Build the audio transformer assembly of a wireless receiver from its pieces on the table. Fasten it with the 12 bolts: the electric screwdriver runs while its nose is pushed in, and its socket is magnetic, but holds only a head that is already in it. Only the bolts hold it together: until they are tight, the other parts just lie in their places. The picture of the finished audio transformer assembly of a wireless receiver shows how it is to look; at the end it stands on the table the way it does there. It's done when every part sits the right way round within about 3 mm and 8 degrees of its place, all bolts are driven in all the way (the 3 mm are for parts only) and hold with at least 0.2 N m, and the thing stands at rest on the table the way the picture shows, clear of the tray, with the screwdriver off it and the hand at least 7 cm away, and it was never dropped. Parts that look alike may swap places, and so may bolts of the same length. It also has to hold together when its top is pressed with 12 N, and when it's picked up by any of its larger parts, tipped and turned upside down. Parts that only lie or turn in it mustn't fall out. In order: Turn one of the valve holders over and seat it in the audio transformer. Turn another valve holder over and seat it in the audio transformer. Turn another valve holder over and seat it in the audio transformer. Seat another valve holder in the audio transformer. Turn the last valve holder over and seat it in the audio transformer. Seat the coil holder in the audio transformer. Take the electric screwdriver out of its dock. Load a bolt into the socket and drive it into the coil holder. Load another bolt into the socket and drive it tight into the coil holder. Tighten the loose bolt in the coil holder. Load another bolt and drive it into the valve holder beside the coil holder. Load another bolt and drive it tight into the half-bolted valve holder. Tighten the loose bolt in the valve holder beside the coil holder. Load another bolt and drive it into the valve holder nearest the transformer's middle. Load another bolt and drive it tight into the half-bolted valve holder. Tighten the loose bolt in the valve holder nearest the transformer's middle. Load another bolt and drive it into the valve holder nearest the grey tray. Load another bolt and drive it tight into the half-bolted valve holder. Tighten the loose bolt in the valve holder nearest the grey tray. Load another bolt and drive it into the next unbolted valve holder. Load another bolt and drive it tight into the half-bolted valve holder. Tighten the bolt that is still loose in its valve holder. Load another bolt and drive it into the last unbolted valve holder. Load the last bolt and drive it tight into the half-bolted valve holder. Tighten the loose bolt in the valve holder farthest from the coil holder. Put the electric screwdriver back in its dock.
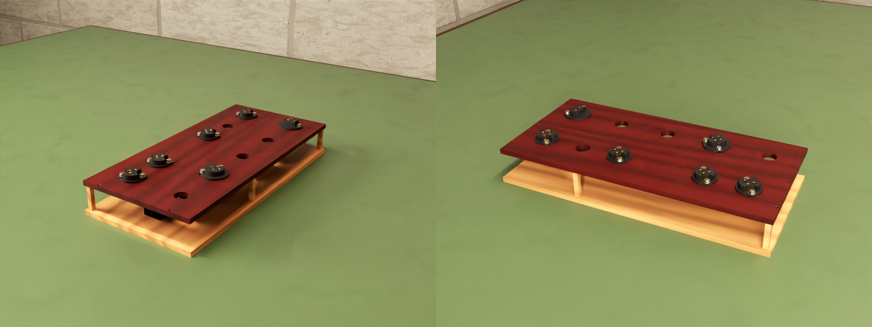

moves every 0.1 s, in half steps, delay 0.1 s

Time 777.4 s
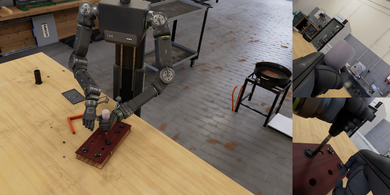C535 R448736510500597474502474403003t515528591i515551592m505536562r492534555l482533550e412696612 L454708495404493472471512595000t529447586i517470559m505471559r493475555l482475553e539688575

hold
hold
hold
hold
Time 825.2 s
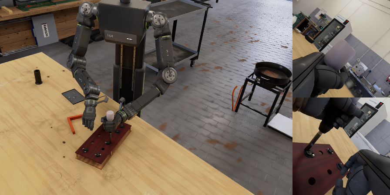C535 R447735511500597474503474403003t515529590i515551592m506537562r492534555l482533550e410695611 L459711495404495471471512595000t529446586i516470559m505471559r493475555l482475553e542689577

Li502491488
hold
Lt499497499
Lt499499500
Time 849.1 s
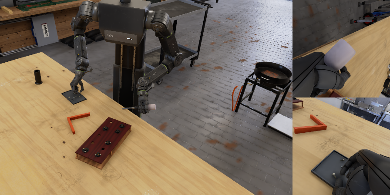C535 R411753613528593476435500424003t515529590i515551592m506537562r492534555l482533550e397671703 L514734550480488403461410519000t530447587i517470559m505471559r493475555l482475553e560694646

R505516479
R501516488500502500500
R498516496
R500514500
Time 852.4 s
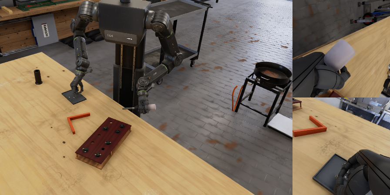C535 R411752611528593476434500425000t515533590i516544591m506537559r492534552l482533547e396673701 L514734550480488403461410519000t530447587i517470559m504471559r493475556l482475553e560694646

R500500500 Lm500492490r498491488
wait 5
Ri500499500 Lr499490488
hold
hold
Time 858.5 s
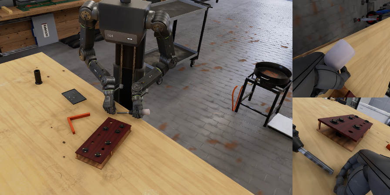C535 R471758574536593492477501403000t515533590i516544592m506537558r491535551l482533547e416703661 L506745552481489403462409518000t530447587i517470559m505471559r493475555l482475553e551698645

Rm500500498r500500498 L494496501
Rm500500497l500501498 L490498503
Rr500501498 L488498504
L490500503
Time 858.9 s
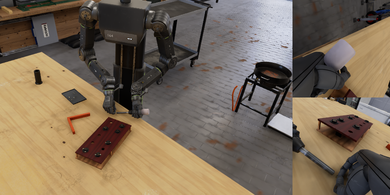C535 R470758574536593492477501403000t515533590i517544592m506537556r491535550l482534545e416703661 L505744553480489403461410518000t530447587i517470559m505471559r493475555l482475553e551698645

R501502502 L490500503l499492485
Rm500501499 L490500503
Rr500500499 L490500503
L488500504r498490489
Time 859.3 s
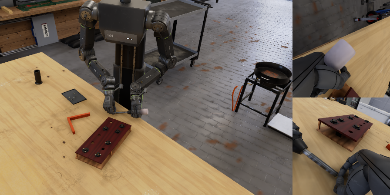C535 R470758574536593492477501403000t515533590i517544592m506537555r491535549l482535544e416703661 L503744553480489403462410518000t530447587i517470559m505471559r493475555l482475553e549699645

L487502505
L487502505
L488502504l500492485
R500504500
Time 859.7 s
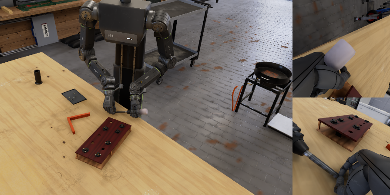C535 R470758575536593492477501403000t514533590i517544592m506538554r491535548l482535544e416703661 L502745554479489403462409518000t530447587i517470559m505471559r492475556l482475553e549699645

R502504499 L494500501
hold
Ri500497499 L497502499r499490489
L502500499
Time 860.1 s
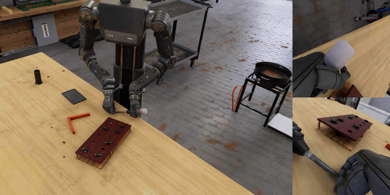C535 R470758575536593492477500403000t515533590i517544591m506538554r491535548l482535544e416703661 L502745554479489403462409518000t530447587i517470559m505471559r492475556l482475553e549699645

Rt501504498 L505498497
Rt500501500i500499500 L510496497
Rt500499500i500501500 L514494497
L520492494
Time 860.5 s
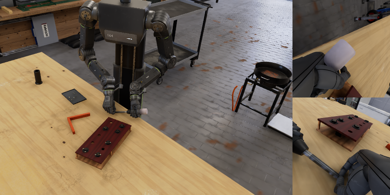C535 R470758574536593492477500403000t514533590i516544592m506538554r491535548l482535544e416703661 L502744554480489403462409518000t530447587i517470559m505471559r492474556l482475553e549699645

R501504502500500500500t500498500i500502500 L521490494
L516490496
L511494499
Ri500502501 L506496499r499491488
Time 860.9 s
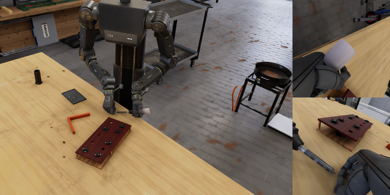C535 R470759574536593492477500403000t514532589i516544591m506538554r491535548l482535544e416703661 L506743553480489403461410518000t530447587i517470559m505471559r492474556l482475553e551698645

Rt500498501
Rt500497502 Ll500491484
Ri500503502
hold
Rt500497502
Rt500497502
hold
Rt500497502
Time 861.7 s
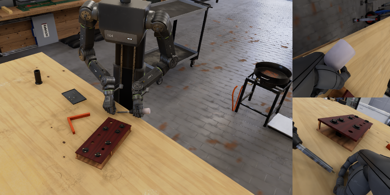C535 R470759574536593492477500403000t515532589i517546591m506538554r491535548l482535544e416703661 L506743552480488403461410519000t530447587i517470559m505471559r493475555l482475553e552698646

hold
Rt500496502
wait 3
Ri499502502 Lm499492490
hold
Rt499497502
hold
Rt499498501 Ll500492485
Lr499490489
hold
Ri500502501 Lm500492490
Rt499499501
hold
hold
R500502500 L501496502
R500500500i500502501 L503492501
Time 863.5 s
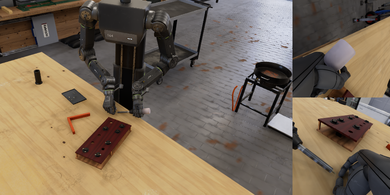C535 R471758574536593492477500403000t515530590i516546592m506538554r491535548l482535544e416703661 L506743552480488403461410519000t530447587i517470559m504471559r493475556l482475553e552698646

R500496500 L506482499500502500500i500491489
R500490500 L508474494499504498500
R497484499t499497500i500503500 L501462488495508494500
R496478497t500499499m500499503r500500501l500500501 L488452481489512488500
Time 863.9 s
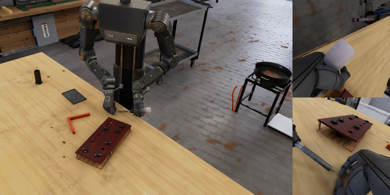C535 R471758574536593492477501403001t514529591i516548592m506538554r491535548l482535544e416703661 L507741552479488403461410519000t529447587i516470559m504471559r493474556l482475553e554697646

R492472488i499502499m500499505l500500502 L472440476482518482500t499497498i501491488
R487470480t501501500m500500505r500499505l501499504 L461432473477524481500m500492490
R481466472m500500505 L454426472475528477500
R479464468r500500503l500499502 L451424475474530475500t499497498l499492485
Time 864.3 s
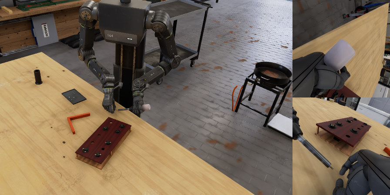C535 R470754573536593492477501403003t514528590i516550592m506537558r491535550l482534546e415703660 L503731548469482407456416531000t529447586i516470559m504471559r493474556l482475553e556697643

R477462464r500500502l500500501 L451422478472530476500
R475462465r500500502l500500501 L449424479472530476500t499496498
R475460465m499500501 L448424477472530476500i502491488
R474462466 L448424477471530474500t499496498
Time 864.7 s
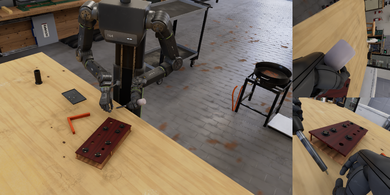C535 R466748567536593492477501403002t515529590i515550592m506537562r492534554l482533549e412704655 L494718544451474417452429551000t529446586i516470559m505471559r493474556l482475553e558697638

R475462465m500500501r500499501l500500501 L447424476471530474500
R474464466 L447428476471530474500t499498499l500492485
R476464467e478498466 L449438475472530476500t499499499r498491488
R479462468l500499500 L449454475474530475500
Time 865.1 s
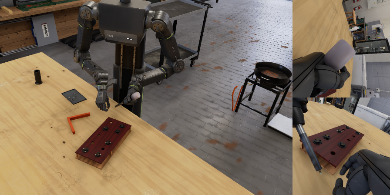C535 R462741561536593492477501403002t515529590i515550592m505537562r492534555l482533550e409703651 L485706540433470432453446570000t529446586i517470559m505471559r493475556l482475553e560698630

R479466468 L450470472473530473500
R479472464 L450484472473530473500
R478486462 L450492472473530473500
R477502464 L448498473474530475500
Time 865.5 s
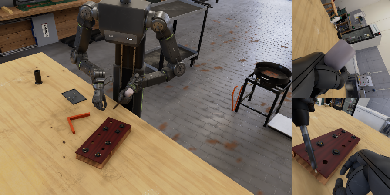C535 R458736555536593492477501403002t515529590i515550592m506537563r492533556l482533550e406703645 L475700536419471449460465585000t529447586i517470559m505471559r492475555l482475553e561698620

R476516463 L446500474474530475500
R476524463 L446502474474530475500r499490488
R476530463 L447502476473530473500
R477532464 L448500473473530473500
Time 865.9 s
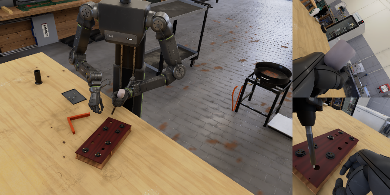C535 R455737549536593492477501403002t515529590i515550592m506537563r492533556l482532550e405702640 L467699532409475466470482594000t529447586i517470559m505471559r492475555l482475553e559698609

R477532464 L451500474473528473500i501491488
R475532465 L453500475476526474500
R475532465 L461506477480522479500r499490489l501491484
R474532466 L471512483485518483500
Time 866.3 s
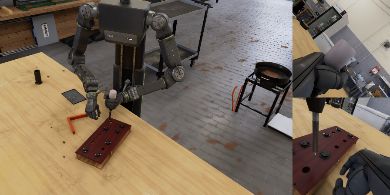C535 R450743541536593492477501403002t515529590i515550592m506537563r492533556l482532550e405702635 L457700528402486488487504599000t529447586i517470559m505471559r492475555l482475553e557695595

R473530465 L483520489490512489500
R474528466 L495522494
R478524471 L501522497
R486518478 L502518499
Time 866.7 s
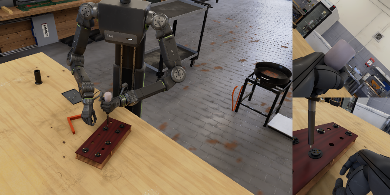C535 R446748536536593492477501403002t515529590i515550592m506537563r492533556l482532550e404701630 L453702526400492496495511599000t529447586i517470559m505471559r492475555l483475553e556691586

R493510486 L500512500500500496500l500492485
R497506495
L501500502
Ll500492485
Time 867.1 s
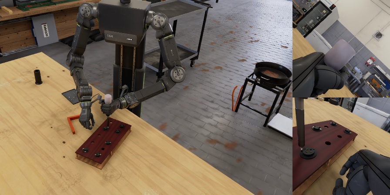C535 R444752532536593492477501403002t515529590i515550592m506537563r492533556l482532550e404700628 L453706525400493497496512599000t529447586i517470559m505471559r492475555l482475553e556691585

Lr500490489
hold
L499498503
hold
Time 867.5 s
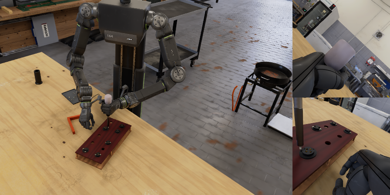C535 R444752532536593492477501403002t515529590i515550592m506537563r492533556l482532550e405700628 L453706525400494497496511599000t529447586i517470559m505471559r493474555l482475553e556691586

Ll499492485
hold
Lr499491488
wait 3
Lr498490489
Ll500492485
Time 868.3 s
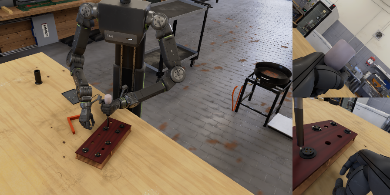C535 R444752532536593492477501403002t515529590i515550592m506537563r492533556l482532550e405700628 L453706525400494497496511599000t529447586i517470559m505471559r493475555l482475553e556691586

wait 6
Lr499490489
hold
Ll500491484
L501500502
L500504500
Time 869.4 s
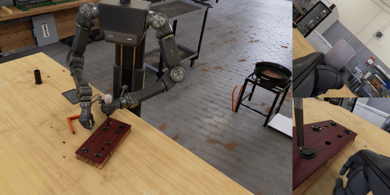C535 R444752532536593492477501403002t515529590i515550592m506537563r492533556l482532550e405700628 L453706525400494497496511599000t529447586i517470559m505471559r492475555l482475553e556691586

L500506500
L498506501
L498504501r500490488
hold
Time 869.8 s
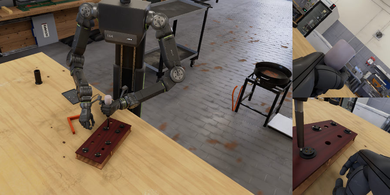C535 R444752532536593492477501403002t515529590i515550592m506537563r492533556l482532550e405700628 L453707525400494497496511599000t529447586i517470559m505471559r492475555l482475553e555691585

L501500502
hold
L499500503
hold
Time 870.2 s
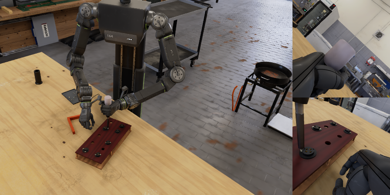C535 R444752532536593492477501403002t515529590i515550592m506537563r492533556l482532550e405700628 L453707525400494497496511599000t529447586i517470559m505471559r493475555l482475553e555691585

Lr499490489
hold
L501498502
L502498504
Lr498491488
hold
